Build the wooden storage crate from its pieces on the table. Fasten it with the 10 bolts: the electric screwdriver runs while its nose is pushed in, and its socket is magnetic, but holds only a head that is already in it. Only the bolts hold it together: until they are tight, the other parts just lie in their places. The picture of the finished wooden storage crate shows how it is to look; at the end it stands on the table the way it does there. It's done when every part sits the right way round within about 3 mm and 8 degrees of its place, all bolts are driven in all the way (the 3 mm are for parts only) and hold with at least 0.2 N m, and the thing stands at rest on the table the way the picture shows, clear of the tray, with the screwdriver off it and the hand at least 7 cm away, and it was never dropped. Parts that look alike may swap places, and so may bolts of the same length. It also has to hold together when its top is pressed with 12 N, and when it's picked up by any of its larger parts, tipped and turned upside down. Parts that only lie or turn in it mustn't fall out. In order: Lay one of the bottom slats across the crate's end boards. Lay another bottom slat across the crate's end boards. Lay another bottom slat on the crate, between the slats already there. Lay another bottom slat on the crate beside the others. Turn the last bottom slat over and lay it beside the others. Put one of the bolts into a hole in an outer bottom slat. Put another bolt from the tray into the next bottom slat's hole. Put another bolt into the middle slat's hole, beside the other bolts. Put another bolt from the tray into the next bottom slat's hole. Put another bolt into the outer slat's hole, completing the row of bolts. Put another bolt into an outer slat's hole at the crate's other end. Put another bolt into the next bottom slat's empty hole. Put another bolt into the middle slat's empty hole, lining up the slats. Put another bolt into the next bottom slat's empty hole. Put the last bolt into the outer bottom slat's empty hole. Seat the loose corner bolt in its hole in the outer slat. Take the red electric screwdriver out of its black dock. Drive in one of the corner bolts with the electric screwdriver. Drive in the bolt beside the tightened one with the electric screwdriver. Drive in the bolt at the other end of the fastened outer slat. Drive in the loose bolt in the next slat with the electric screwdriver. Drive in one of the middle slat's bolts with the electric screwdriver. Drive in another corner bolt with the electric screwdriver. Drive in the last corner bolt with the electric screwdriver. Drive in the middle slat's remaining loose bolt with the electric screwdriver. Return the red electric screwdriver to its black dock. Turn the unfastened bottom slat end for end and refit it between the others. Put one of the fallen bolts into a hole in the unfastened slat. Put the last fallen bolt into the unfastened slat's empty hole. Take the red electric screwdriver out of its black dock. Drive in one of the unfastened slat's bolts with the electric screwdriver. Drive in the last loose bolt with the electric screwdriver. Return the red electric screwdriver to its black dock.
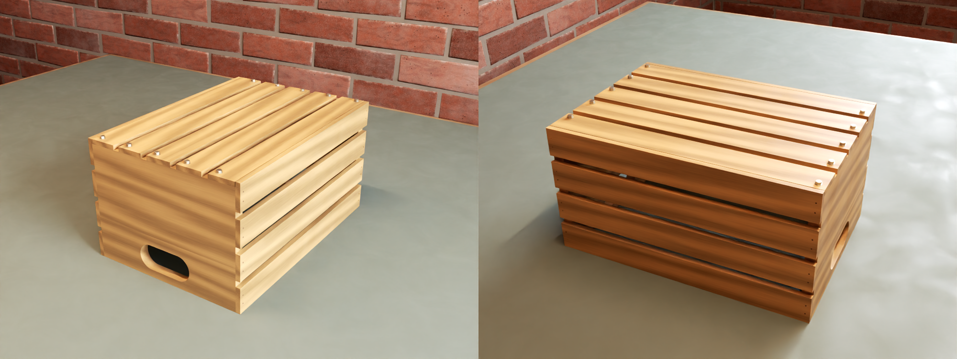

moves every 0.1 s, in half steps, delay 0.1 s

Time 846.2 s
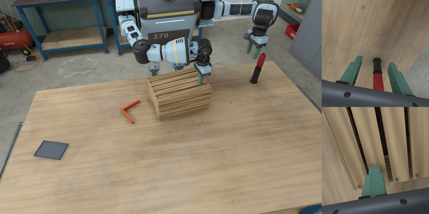C546 R548692476501600499470501595000e472645487 L622670504500600499471501596052e652633573

R498522500
hold
hold
R498524500
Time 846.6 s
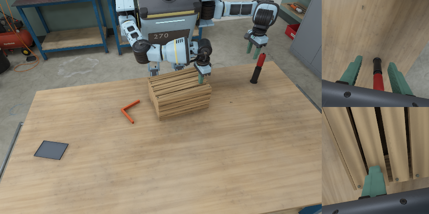C546 R548692476501600499470501595000e472645487 L622670504500600499471501596052e652633573

hold
hold
hold
hold
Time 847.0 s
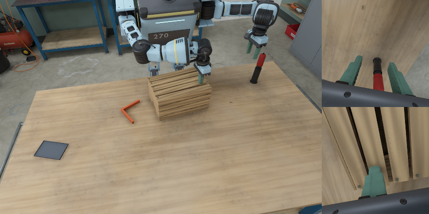C546 R548692476501600499470501595000e472645487 L622670504500600499471501596052e652633573

hold
hold
hold
hold
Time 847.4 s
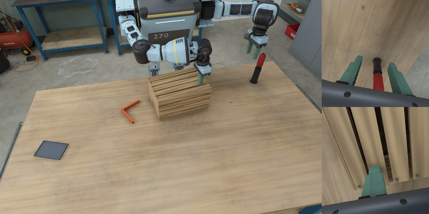C546 R548692476501600499470501595000e472645487 L622670504500600499471501596052e652633573

hold
hold
hold
hold
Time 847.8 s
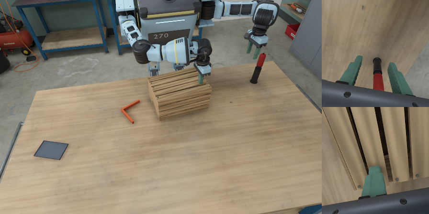C546 R548692476501600499470501595000e472645487 L622670504500600499471501596052e652633573

hold
hold
hold
hold
hold
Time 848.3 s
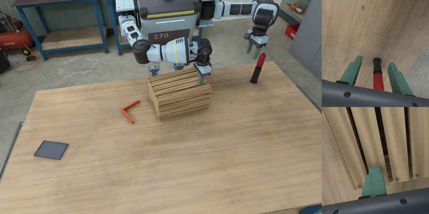C546 R548692476501600499470501595000e472645487 L622670504500600499471501596052e652633573

hold
hold
hold
hold
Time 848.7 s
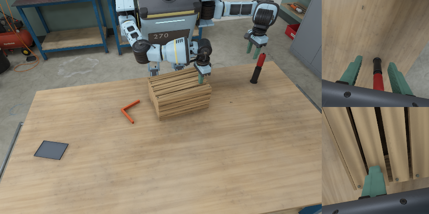C546 R548692476501600499470501595000e472645487 L622670504500600499471501596052e652633573

hold
hold
hold
hold
hold
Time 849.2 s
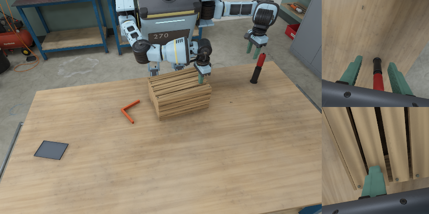C546 R548692476501600499470501595000e472645487 L622670504500600499471501596052e652633573

hold
hold
hold
hold
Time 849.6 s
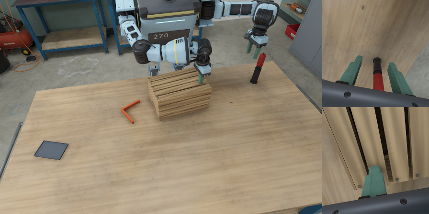C546 R548692476501600499470501595000e472645487 L622670504500600499471501596052e652633573

hold
hold
hold
hold
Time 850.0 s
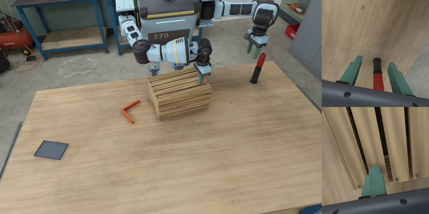C546 R548692476501600499470501595000e472645487 L622670504500600499471501596052e652633573

hold
hold
hold
hold
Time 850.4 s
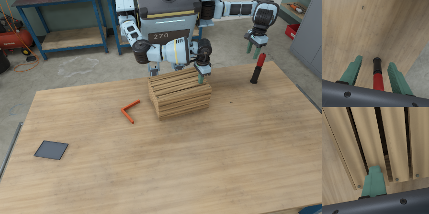C546 R548692476501600499470501595000e472645487 L622670504500600499471501596052e652633573

hold
hold
hold
hold
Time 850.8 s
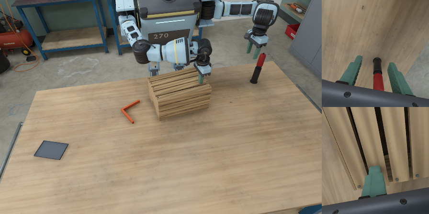C546 R548692476501600499470501595000e472645487 L622670504500600499471501596052e652633573

hold
hold
hold
hold
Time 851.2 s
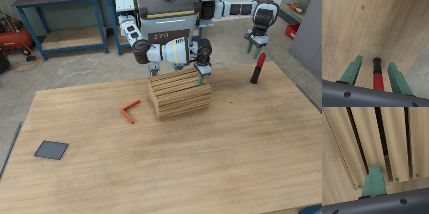C546 R548692476501600499470501595000e472645487 L622670504500600499471501596052e652633573

hold
hold
hold
hold
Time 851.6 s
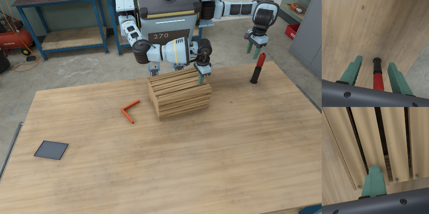C546 R548692476501600499470501595000e472645487 L622670504500600499471501596052e652633573

hold
hold
hold
hold
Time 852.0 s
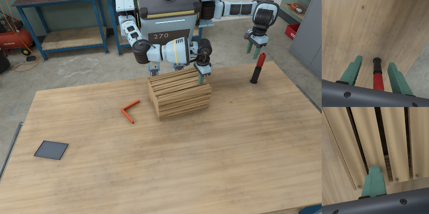C546 R548692476501600499470501595000e472645487 L622670504500600499471501596052e652633573

hold
hold
hold
hold
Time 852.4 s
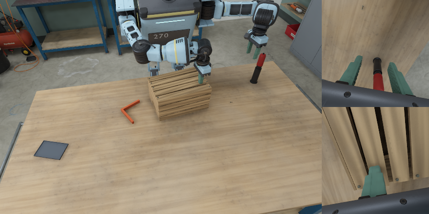C546 R548692476501600499470501595000e472645487 L622670504500600499471501596052e652633573

hold
hold
hold
hold
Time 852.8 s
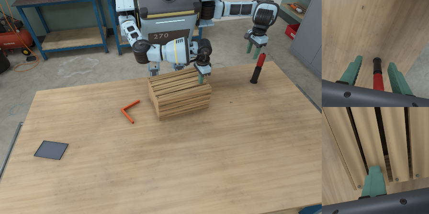C546 R548692476501600499470501595000e472645487 L622670504500600499471501596052e652633573

hold
hold
hold
hold
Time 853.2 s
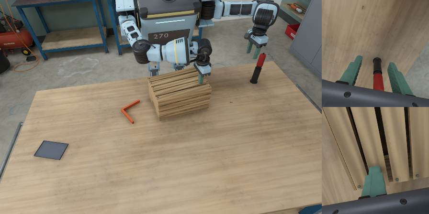C546 R548692476501600499470501595000e472645487 L622670504500600499471501596052e652633573

hold
hold
R500526500
R500532500
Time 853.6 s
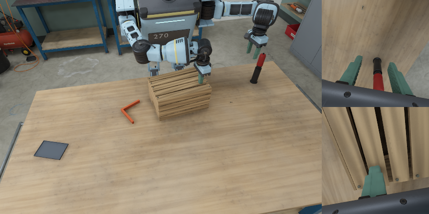C546 R548692476501600499470501595000e472645487 L622670504500600499471501596052e652633573

R498534500
R498536500
R498538500
hold
R498540500
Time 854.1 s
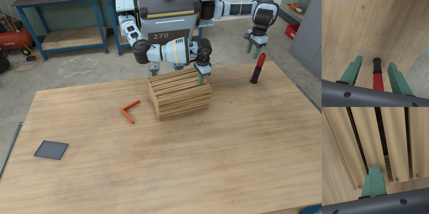C546 R548692476502600499470502595000e472645487 L621670504500600499471501596052e652633573

hold
R498540502
R498538502
hold
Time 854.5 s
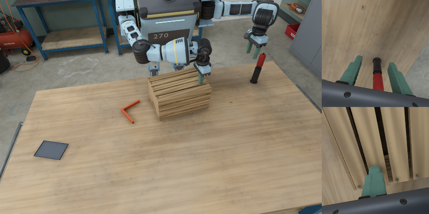C546 R548692476502600499470502595000e472645487 L621670505500600499471501596052e652633573

hold
R498540500
hold
R500538498
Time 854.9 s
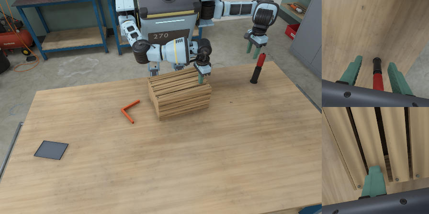C546 R548692476502600498470502595000e472645487 L621670505500600499471501596052e652633573

R498538500
R498540502
hold
hold
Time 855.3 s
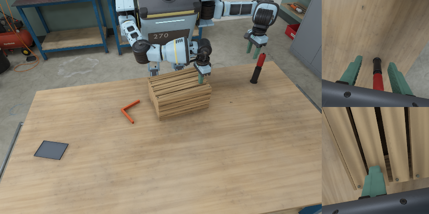C546 R548692476502600498470502595000e472645487 L621670504500600499471501596052e652633573

R498538502
R498538500
R500540498
hold
R498538500
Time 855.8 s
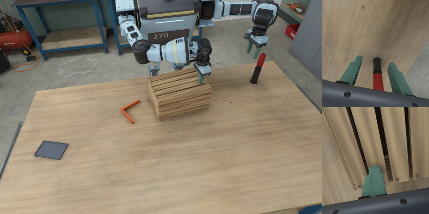C546 R548692476502600499470502595000e472645487 L621669505500600499471501596052e652633573

R498540502
hold
hold
R498538502
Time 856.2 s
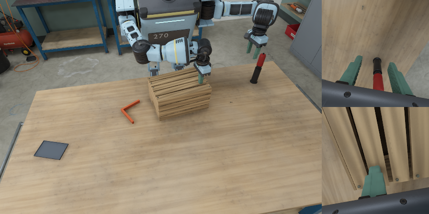C546 R548692476502600499470502595000e472645487 L621670504500600499471501596052e652633573

hold
R498540500
hold
hold
hold
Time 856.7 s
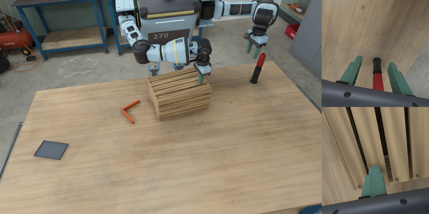C546 R548692476502600498470502595000e472645487 L621669505500600499471501596052e651633573

hold
hold
hold
hold
hold
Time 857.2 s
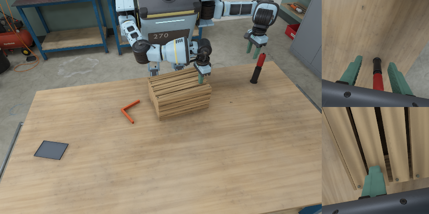C546 R548692476502600498470502595000e472645487 L621670505500600499471501596052e652633573

hold
hold
hold
hold
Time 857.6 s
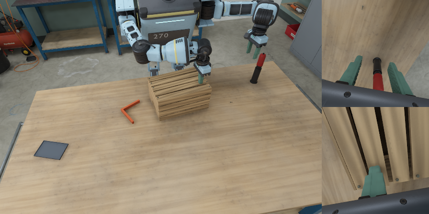C546 R548692476502600498470502595000e472645487 L621670505500600499471501596052e652633573

hold
hold
hold
hold
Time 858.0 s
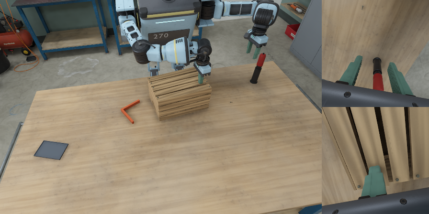C546 R548692476502600498470502595000e472645487 L621670505500600499471501596052e652633573

hold
hold
hold
hold
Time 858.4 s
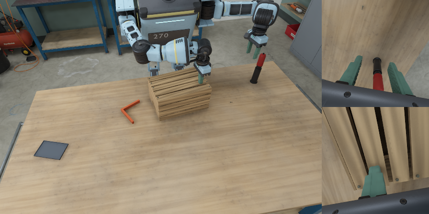C546 R548692476502600499470502595000e472645487 L621670505500600499471501596052e652633573

hold
hold
hold
hold
